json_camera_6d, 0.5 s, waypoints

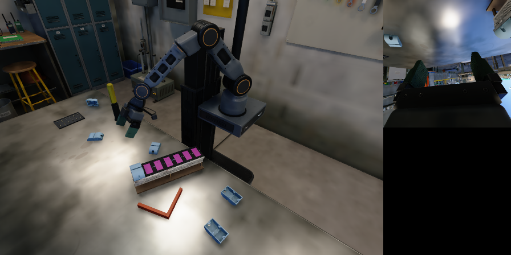R -291 5 859, -47 85 23, 60 50 -62, 94. Base. Camera 1476, 2 -79 -62
{"arm": {"position": [-0.291, 0.005, 0.859], "rotation": [0.641, 0.155, 0.752, 0.603, 0.504, -0.618], "gripper": 0.094}, "base": [0.000, 0.000, 0.000]}

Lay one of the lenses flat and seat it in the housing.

{"arm": {"position": [-0.230, 0.033, 0.918], "rotation": [0.803, 0.433, 0.408, 0.063, 0.620, -0.782], "gripper": 0.094}, "base": [0.000, 0.000, 0.000]}
